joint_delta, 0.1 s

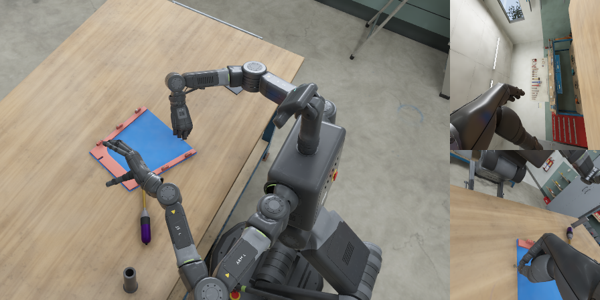R joints 86 23 -79 65 114 -93 -94, 513 -85 35, -1 1 -100, -72 69 1, 0, tips 15 40 125, 17 51 126, 6 44 74, -10 40 66, -21 39 59. L joints 93 84 -71 127 20 -34 19, 558 335 327, 88 33 -33, -46 75 -48, 96, tips 15 12 123, 21 -106 124, 4 -107 125, -13 -107 121, -27 -101 104. Torso joints 187. Base. Camera 1 1030 1631, 17 -57 -80, -89 -44 12

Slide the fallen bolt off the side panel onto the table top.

R495501499500497503497500t501513495i502487495m500500497r500500497l501500497 Lt500499500i500500500m501500500r500500500l499497499 B500500500
